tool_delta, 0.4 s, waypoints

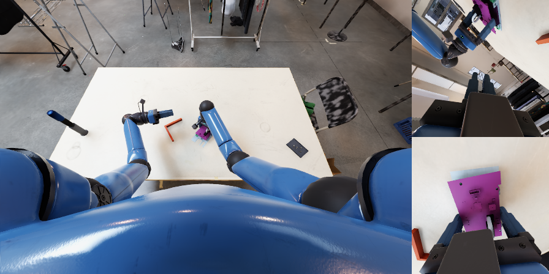R 5 782 450, 0 100 0, 79 0 -61, 85. L -202 647 484, 95 9 31, -31 54 79, 14. Base. Head 0 63. Camera 821, 0 89 45, 100 0 0

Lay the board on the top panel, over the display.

R499500512499501501490 L500500500500500500500 B500500500 E501500
